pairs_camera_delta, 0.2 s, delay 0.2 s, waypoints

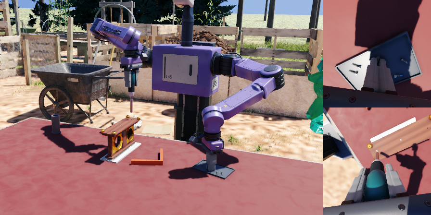R -137 -108 1448, -2 96 27, -60 20 -77, 35. L 198 238 1282, 1 96 29, -27 -27 92, 4. Base. Camera 593, 2 -96 -27

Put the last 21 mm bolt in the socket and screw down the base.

R: position x=+0 y=-1 z=+0 grip=-10 | L: position x=-2 y=+3 z=+0 rotation rx=-0.4 ry=+0.4 rz=+0.2 grip=+3 | base forward=+0 left=+0 turn_left=+0.0
